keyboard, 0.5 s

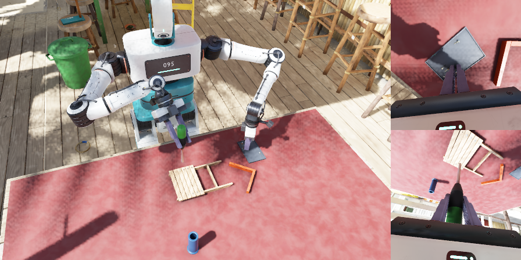R -34 897 796, 41 76 -50, 78 -1 62, 35. L 282 1162 1006, 0 100 0, -20 0 -98, 6. Base. Camera 1186, 1 72 69, 100 -1 0

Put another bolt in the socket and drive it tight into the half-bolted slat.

R> x35 L> d2 w1 q38 x1
